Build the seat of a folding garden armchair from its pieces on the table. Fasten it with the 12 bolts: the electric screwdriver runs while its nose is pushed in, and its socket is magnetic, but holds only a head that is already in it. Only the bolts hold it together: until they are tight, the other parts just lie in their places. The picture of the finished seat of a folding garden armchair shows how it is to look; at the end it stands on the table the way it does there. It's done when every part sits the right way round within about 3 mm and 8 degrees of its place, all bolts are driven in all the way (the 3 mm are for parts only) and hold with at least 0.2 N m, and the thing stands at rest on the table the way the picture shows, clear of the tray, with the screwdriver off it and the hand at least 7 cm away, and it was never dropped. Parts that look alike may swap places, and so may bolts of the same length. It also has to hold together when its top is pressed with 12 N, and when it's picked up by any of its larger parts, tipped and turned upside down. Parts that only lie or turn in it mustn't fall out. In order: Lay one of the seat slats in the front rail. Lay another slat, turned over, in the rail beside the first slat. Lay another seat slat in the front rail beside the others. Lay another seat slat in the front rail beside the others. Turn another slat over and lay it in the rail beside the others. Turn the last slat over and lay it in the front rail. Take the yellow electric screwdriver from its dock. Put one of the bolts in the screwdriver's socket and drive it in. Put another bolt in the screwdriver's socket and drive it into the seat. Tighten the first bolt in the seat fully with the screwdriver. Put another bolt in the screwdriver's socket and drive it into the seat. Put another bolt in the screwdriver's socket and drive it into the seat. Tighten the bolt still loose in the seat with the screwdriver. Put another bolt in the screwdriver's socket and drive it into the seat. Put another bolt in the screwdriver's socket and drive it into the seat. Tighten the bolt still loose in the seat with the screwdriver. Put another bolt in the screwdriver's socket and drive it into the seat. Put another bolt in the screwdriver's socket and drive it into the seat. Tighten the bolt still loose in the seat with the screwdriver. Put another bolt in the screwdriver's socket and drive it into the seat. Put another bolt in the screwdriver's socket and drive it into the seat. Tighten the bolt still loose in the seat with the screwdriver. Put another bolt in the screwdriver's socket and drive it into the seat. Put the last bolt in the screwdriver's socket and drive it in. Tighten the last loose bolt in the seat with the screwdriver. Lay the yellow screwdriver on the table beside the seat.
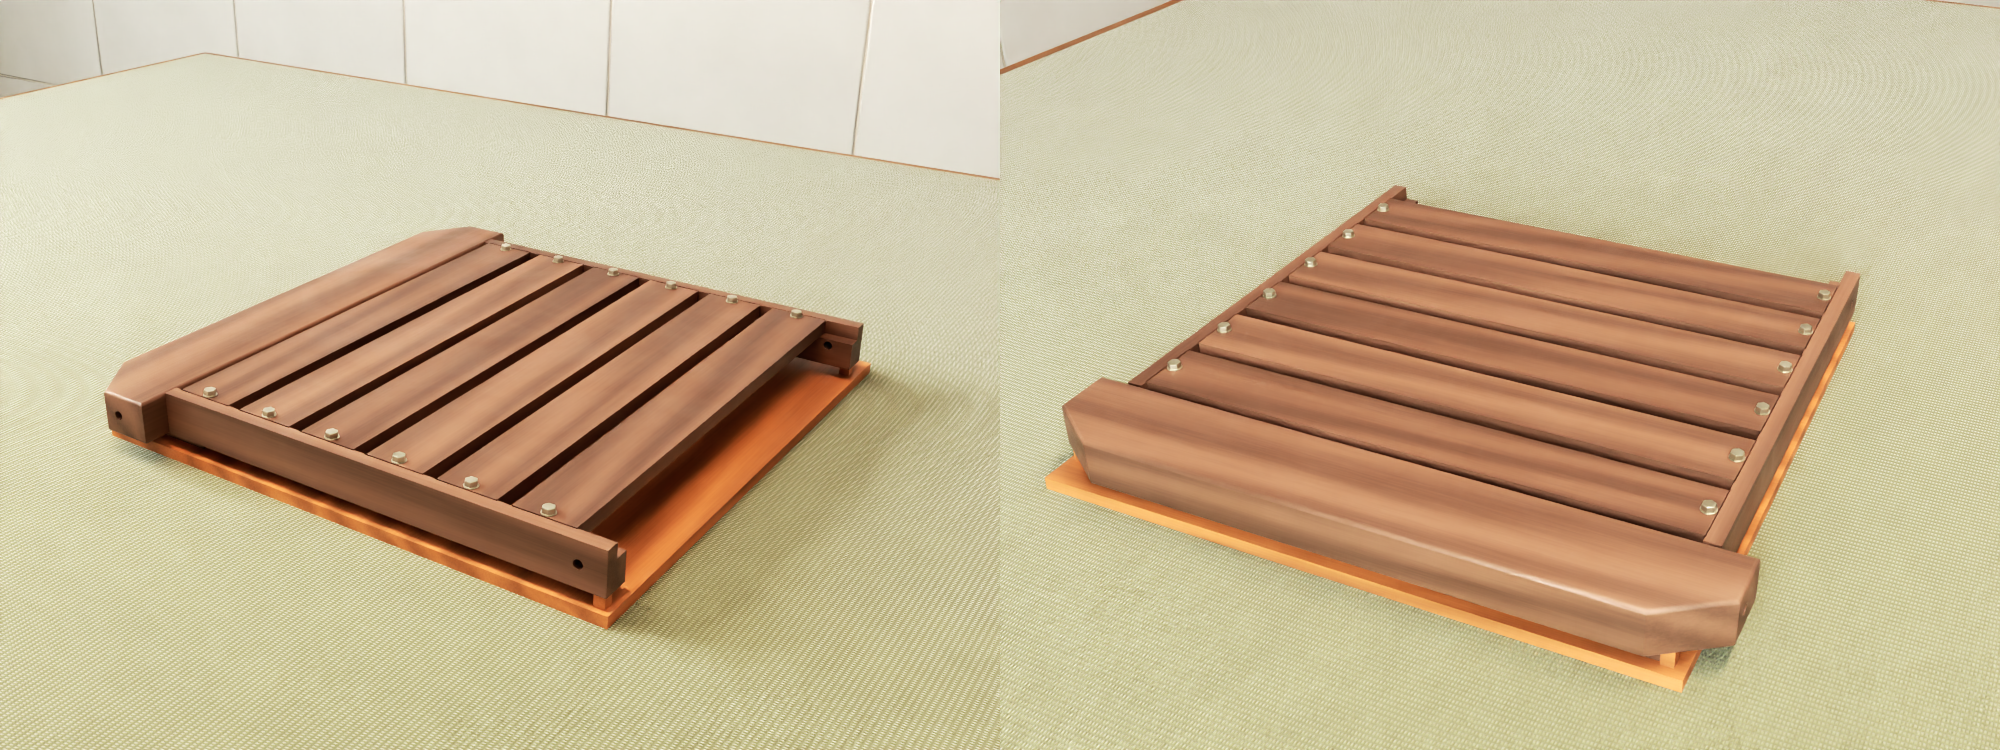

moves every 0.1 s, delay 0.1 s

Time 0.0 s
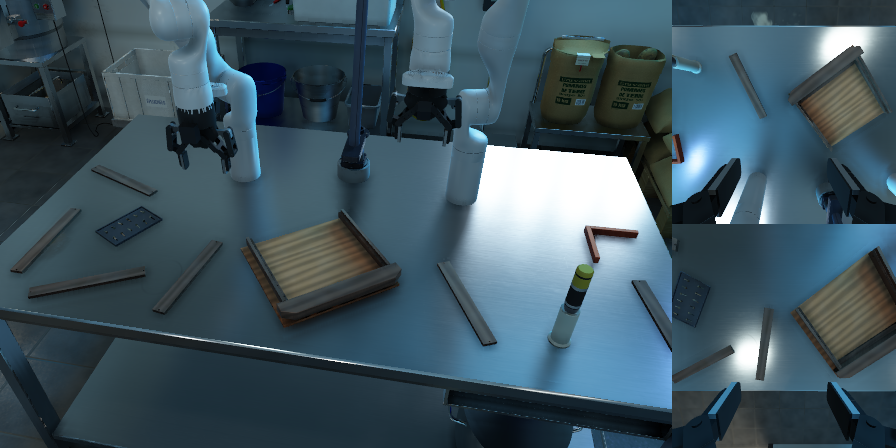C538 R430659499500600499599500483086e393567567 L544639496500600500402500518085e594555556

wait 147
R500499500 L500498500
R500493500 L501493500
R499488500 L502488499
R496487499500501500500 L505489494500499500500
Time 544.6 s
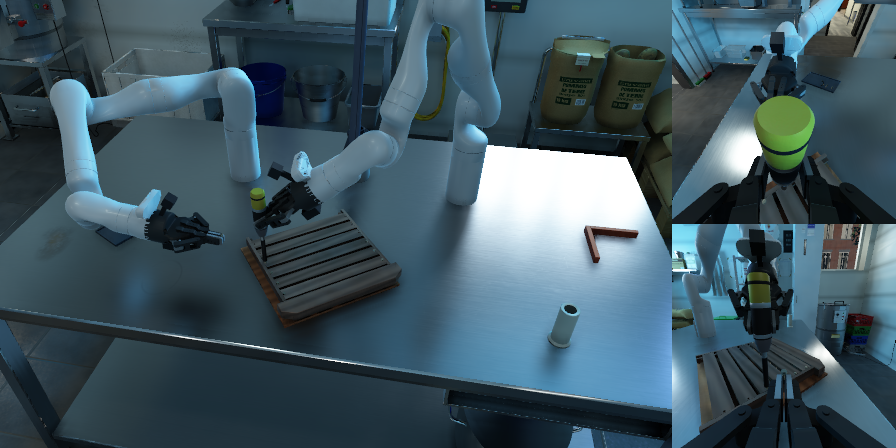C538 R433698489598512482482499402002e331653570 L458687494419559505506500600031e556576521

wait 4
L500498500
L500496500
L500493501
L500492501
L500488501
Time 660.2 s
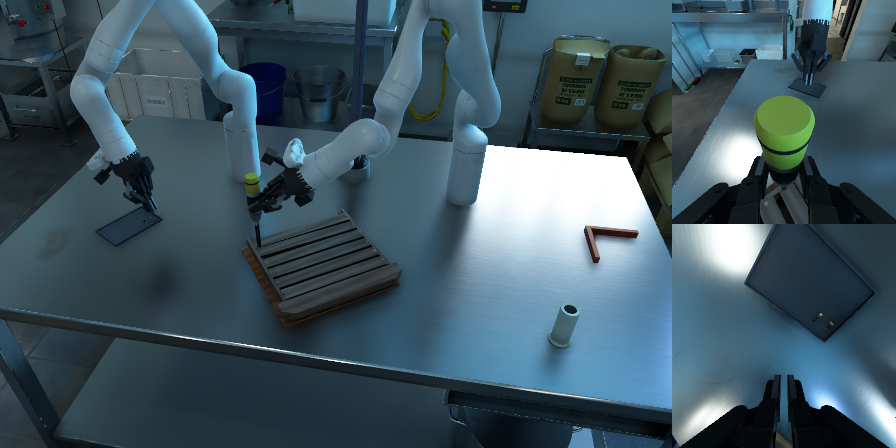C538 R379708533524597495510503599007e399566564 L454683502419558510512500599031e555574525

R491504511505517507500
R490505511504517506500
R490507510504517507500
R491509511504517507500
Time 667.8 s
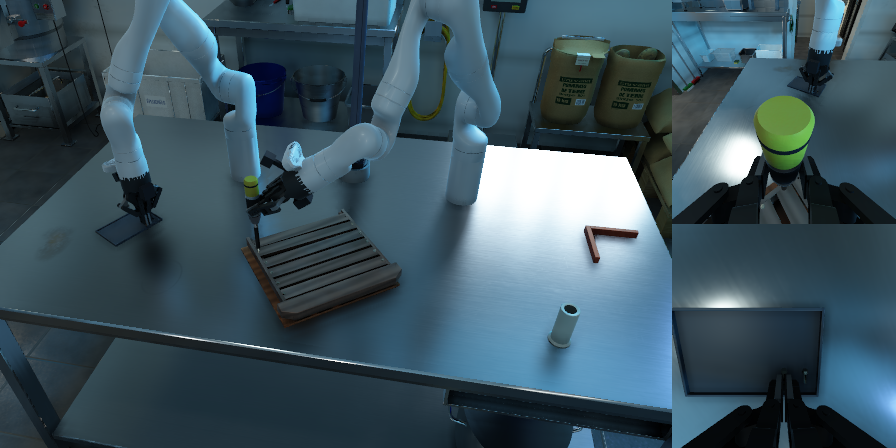C538 R370725543500600499562501579002e400572553 L453686504419558510512500599031e553575524

R500486499 L501499501
R500483499501499499500
R499478499500497499500 L500500500
R500477499500493497500 L499500500
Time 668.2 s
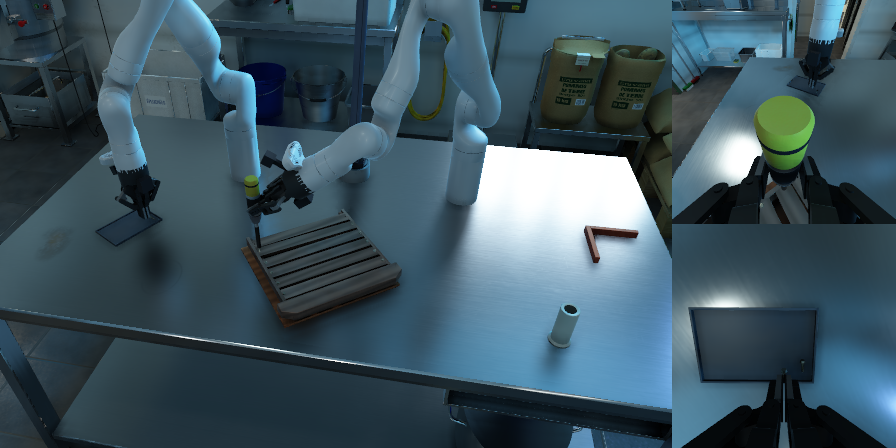C538 R370718542501600499560500580002e406569556 L453686504419558510512500599031e553575524

R502479498499488495500 L499500501
R503482496498484493500
R505484495497483493500 L499500500
R507486494497483493500 L500500499
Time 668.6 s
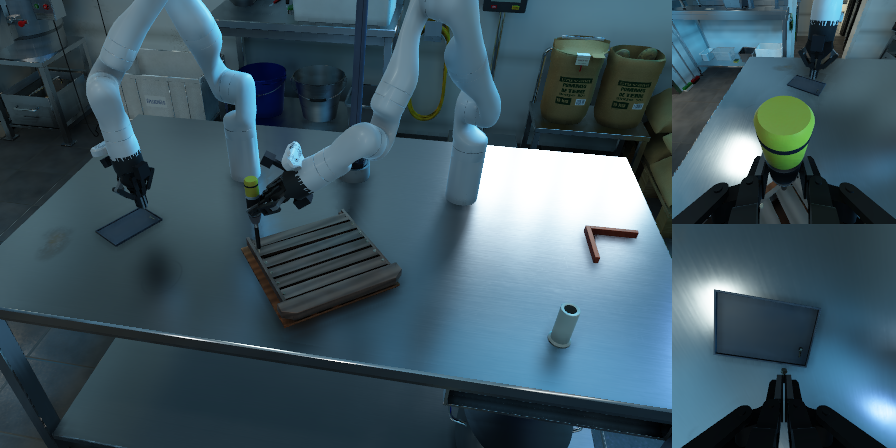C538 R371710541509600497542498591002e405565563 L453686504420559510512500599031e553575524

R508489492497483493500 L501500498
R509491490496482493500
R509494490496482493500 L502499500
R509496490495483493500 L502499501
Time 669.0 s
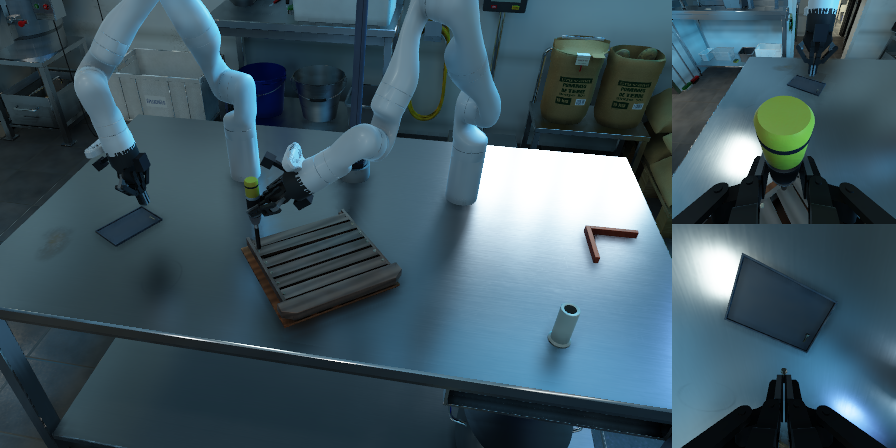C538 R375706537520598496517500599002e402565566 L453686504419558510512500599031e553575524

R509496489495483493500 L501499502
R509496488494483494500 L499500502
R509496489494484494500 L498501501
R509497490493484494500 L498501500
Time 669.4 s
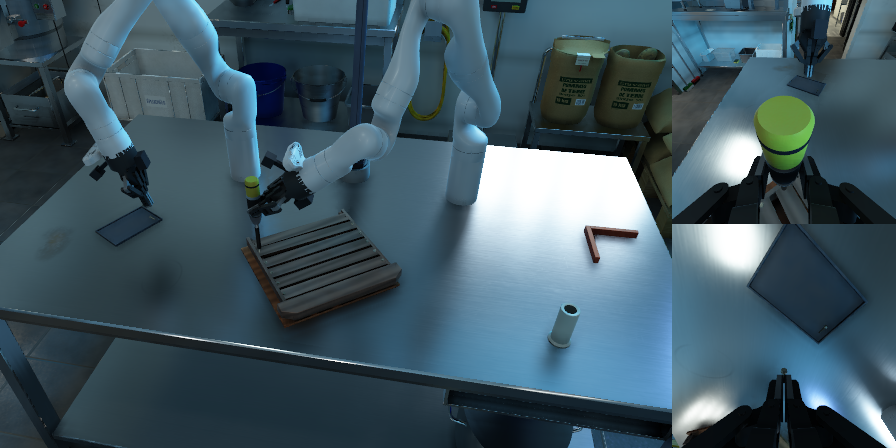C538 R379704532529595495493508599002e397566566 L453686504419558510512500599031e553575524

R510498490493483493500 L499501498
R509498490492484494500 L500500498
R509498491492484494500 L502499498
R508497491491484494500 L502499499
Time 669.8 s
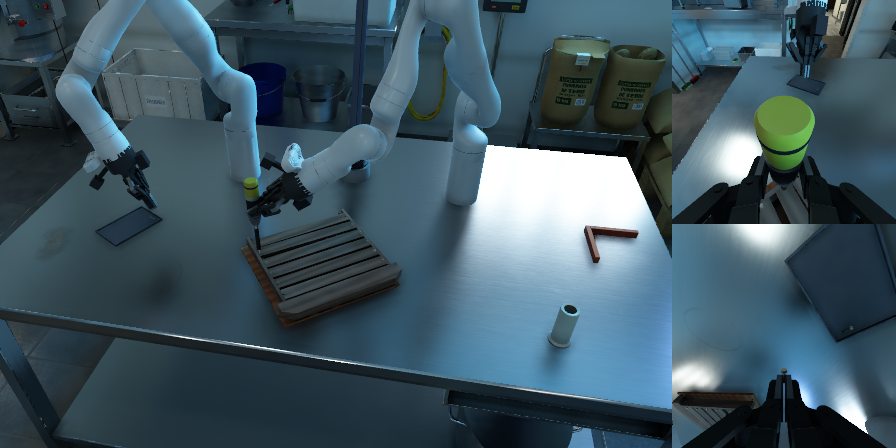C538 R383703528539592493470520593002e391568566 L453687503420558510513500599031e553576523

R508498491491484494500 L501500500
R508498491491485494500 L500501501
R509499491491485494500
R509500491490485494500
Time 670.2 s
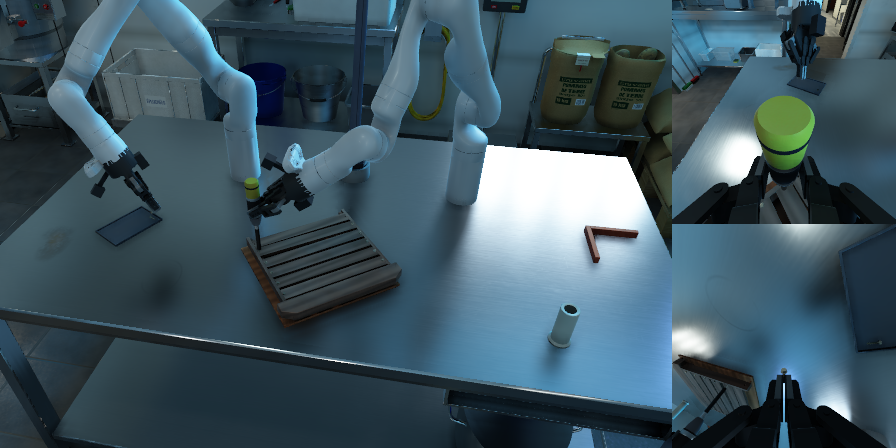C538 R387702524549587492452534581002e385571566 L453687504419558510512500599031e553576523

R508499490489485494500
R509499491489485494500
R508499490489486495500
R509500491489486495500
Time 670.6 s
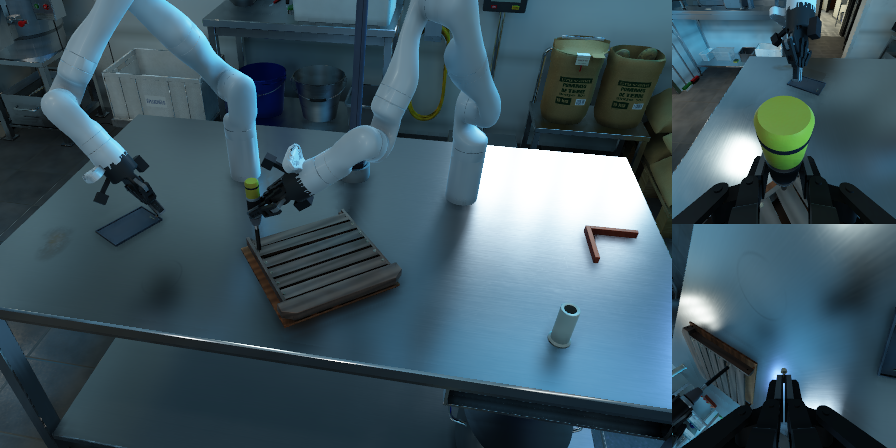C538 R390702520557581490439550562002e378575566 L453687504419558510512500599031e553576523

R509499491488486495500
R509499491488487495500
R509499491487487495500
R508499491487487494500
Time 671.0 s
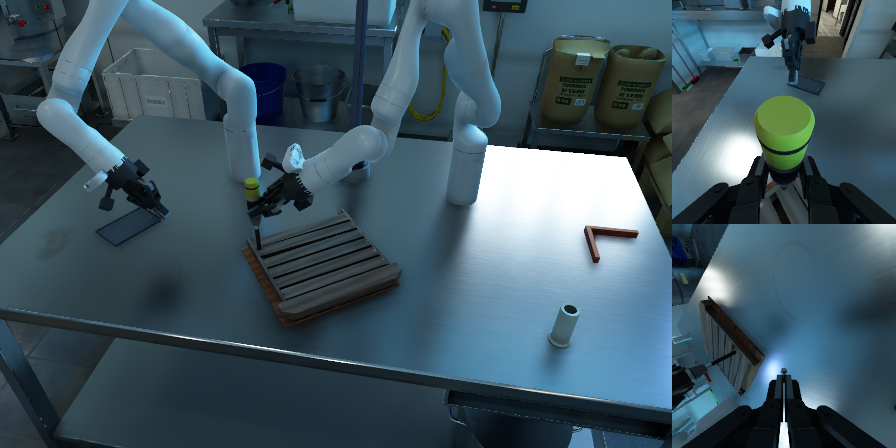C538 R394701516565575489433563538002e372579566 L453687504419558510512500599031e553576523

R508498491487487495500
R509498491487488495500
R508498491486488495500
R507499491486489495500
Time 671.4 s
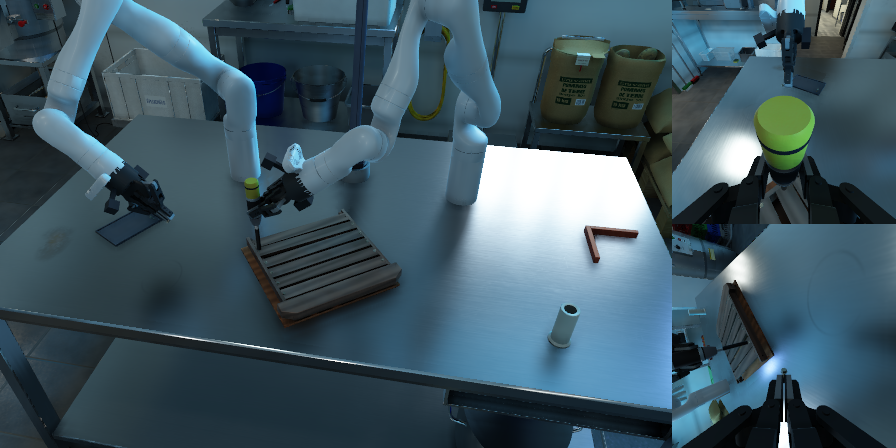C538 R398700513572568488433573512002e365585567 L453687504419558510512500599031e553576523

R508499491485489495500
R508498491485489495500
R509498491485489495500
R508498491485490496500
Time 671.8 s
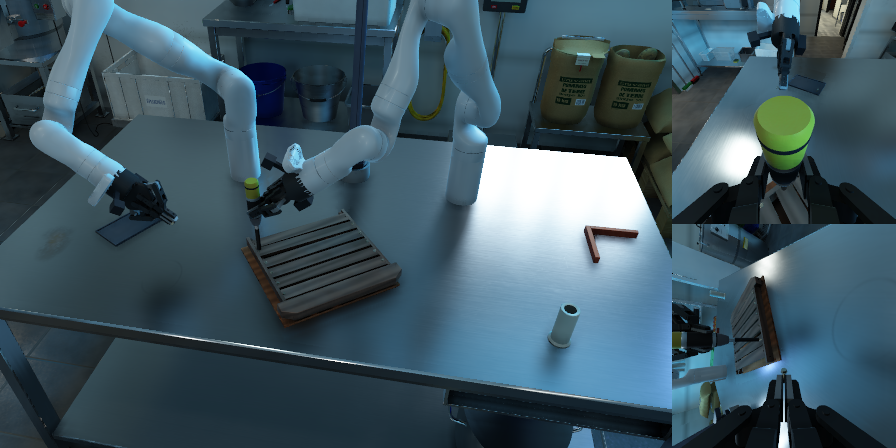C538 R402699509579560486439577485002e358591567 L453687504419558510512500599031e553576523

R508500491485490496500
R508500490484491495500
R509499490484491495500
R509498490484491496500
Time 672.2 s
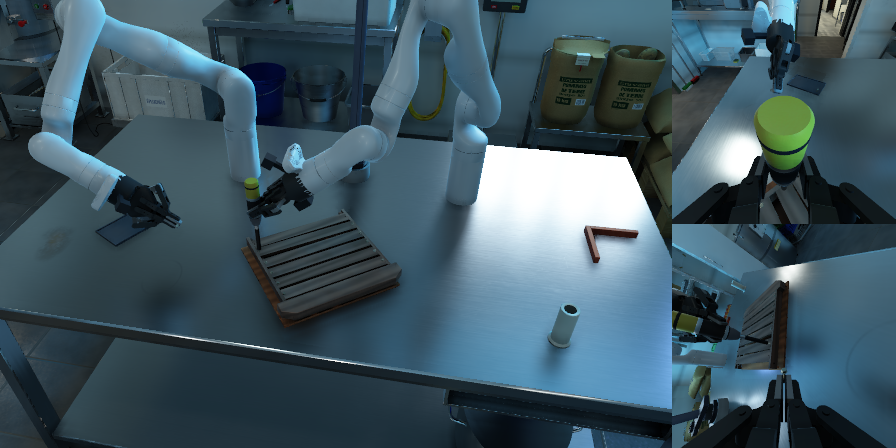C538 R405699505584552485447574459002e352599567 L453687504419558510512500599031e553576523

R510498491484491496500
R508499491483493495500
R509499490483493495500
R510499490483493496500
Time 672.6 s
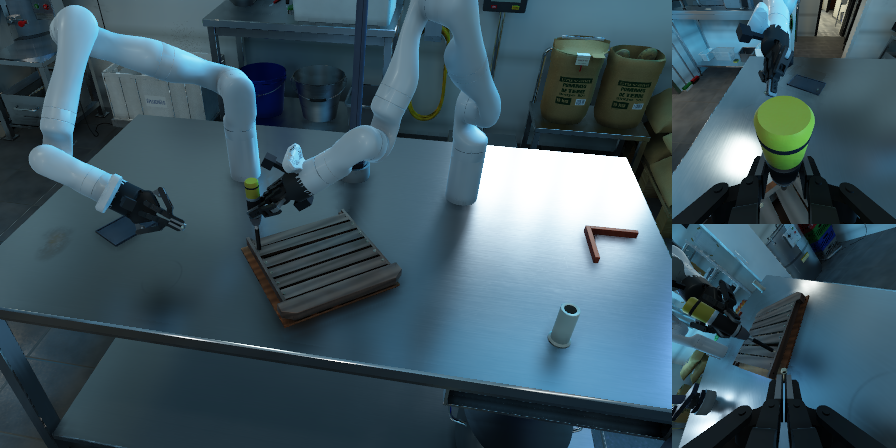C538 R409698501589542484458564436002e346607567 L453687504419558510512500599031e553576523

R511499490483493496500
R510500491483494496500
R511500492482494496500
R511499492482495496500
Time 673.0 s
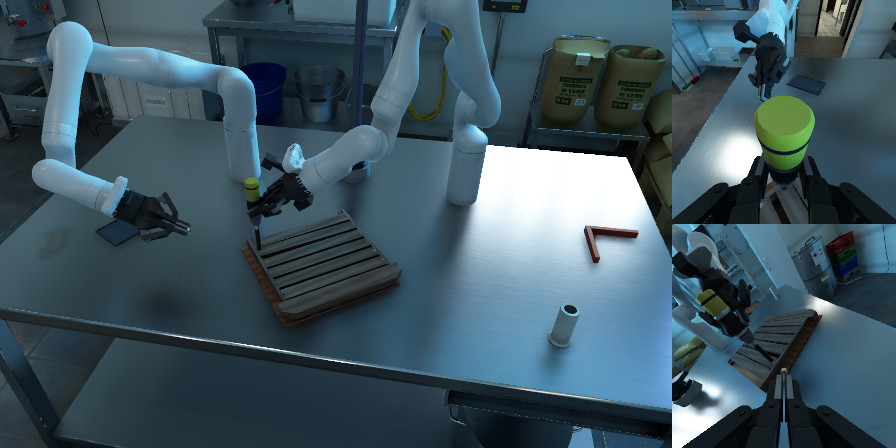C538 R414698497593533484469547418002e341617567 L453687504419558510512500599031e553576523

R512499491482495496500
R514499491482496496500
R514500492482496496500
R514501493482496496500
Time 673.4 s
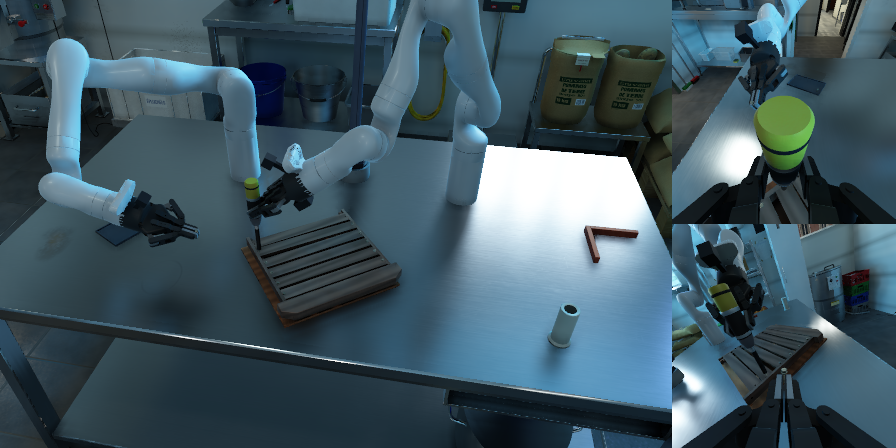C538 R419698493596523483477525406002e337628567 L453687504419558510512500599031e553576523

R514501494482497496500
R516501495483498496500
R517501495487498497500
R518501495491499498500
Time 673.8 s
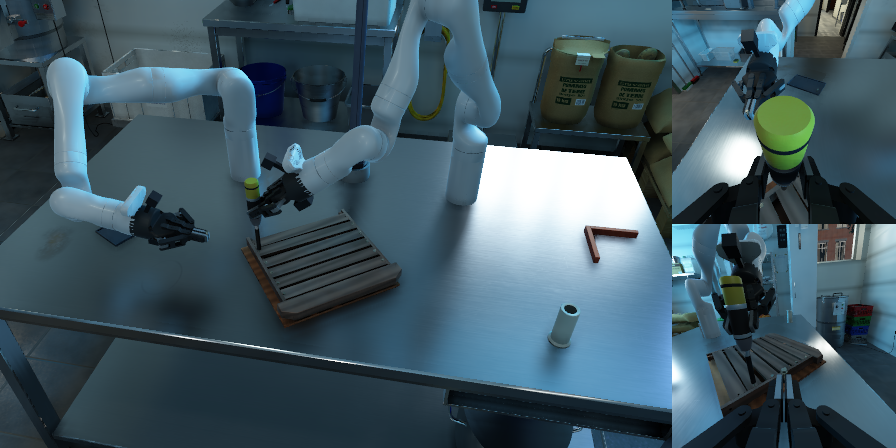C538 R426698491597514482481503402002e334639566 L453687504419558510512500599031e553576523

R519500495
R517501496499500500500
R512500498
R506500499
